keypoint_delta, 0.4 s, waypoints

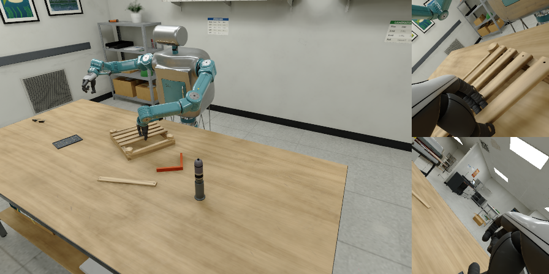R -720 499 1451, -7 91 -41, -15 -42 -89, 28, tips 16 17 107, 17 76 108, 7 44 74. L -376 707 1278, -3 100 4, 58 5 -81, 25, tips 15 -26 125, 24 -66 125, 6 -67 125. Base. Camera 761, -1 49 87, 100 2 0

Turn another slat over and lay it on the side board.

R500500500t500501500i500500500m500500500 L500504500491500512508501488t501493499i500505499m500502500
